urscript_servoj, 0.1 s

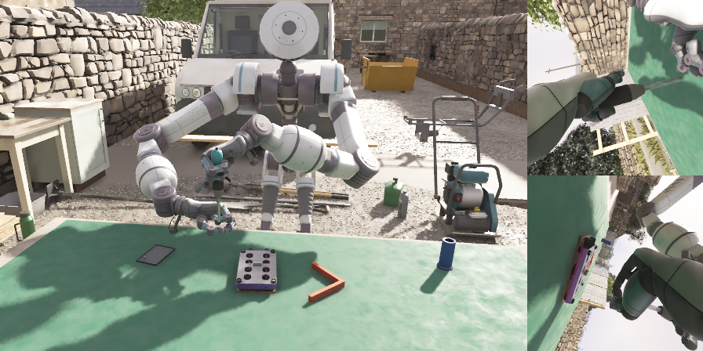R joints 81 50 -70 83 -12 41 -5, 843 -137 127, 81 57 -15, -56 82 12, 0, tips 24 49 133, 28 64 135, 9 55 82. L joints 86 13 -55 95 14 -56 -33, 908 -134 306, 90 19 -40, -22 98 -3, 0, tips 84 -118 97, 30 -39 89, 7 -40 73. Torso joints 426. Base. Camera 1922 126 689, -94 -12 -33, -13 99 0
servoj([1.4176, 0.8668, -1.2286, 1.4475, -0.2141, 0.7177, -0.0838]) # right
rq_move(255) # right
set_thumb([0.024, 0.049, 0.133]) # right
set_index([0.028, 0.064, 0.135]) # right
set_middle([0.009, 0.055, 0.082]) # right
servoj([1.5085, 0.2301, -0.9547, 1.6537, 0.2459, -0.9769, -0.5800]) # left
rq_move(255) # left
set_thumb([0.084, -0.118, 0.097]) # left
set_index([0.030, -0.039, 0.089]) # left
set_middle([0.007, -0.040, 0.073]) # left
set_torso([0.426])
set_base([0.000, 0.000, 0.0000])

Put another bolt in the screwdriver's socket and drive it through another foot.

servoj([1.4174, 0.8673, -1.2286, 1.4489, -0.2141, 0.7169, -0.0840]) # right
set_thumb([0.024, 0.051, 0.132]) # right
set_index([0.029, 0.062, 0.133]) # right
servoj([1.5047, 0.2356, -0.9528, 1.6595, 0.2520, -0.9791, -0.5798]) # left
set_thumb([0.083, -0.118, 0.098]) # left
set_index([0.031, -0.039, 0.083]) # left
set_middle([0.007, -0.045, 0.071]) # left
set_base([0.000, 0.000, -0.0002])
